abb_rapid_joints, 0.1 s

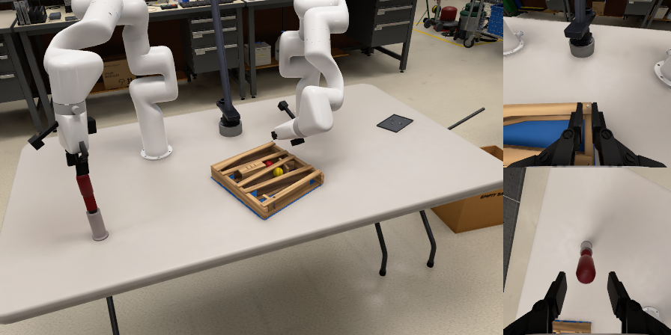R joints -8 0 -18 113 -6 61 45, 501 -567 261, 5 -13 -99, -93 -37 0, 58. L joints 22 20 -1 124 32 89 -161, 288 106 107, -82 -25 -52, -27 96 -3, 12. Camera 1566 -414 833, -81 26 -53, 33 94 -4
T_ROB_R: MoveAbsJ [-7.5,0.1,-18.5,112.9,-6.2,61.4,45.1], vmax, fine, tool0;
T_ROB_R: g_MoveTo 58.1;
T_ROB_L: MoveAbsJ [22.0,19.5,-1.2,124.2,31.7,88.8,-160.9], vmax, fine, tool0;
T_ROB_L: g_MoveTo 12.1;

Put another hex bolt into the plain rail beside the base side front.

T_ROB_R: MoveAbsJ [-7.5,0.1,-18.5,112.9,-6.3,61.4,45.2], vmax, fine, tool0;
T_ROB_L: MoveAbsJ [22.5,16.1,-1.6,124.6,29.7,86.4,-159.1], vmax, fine, tool0;
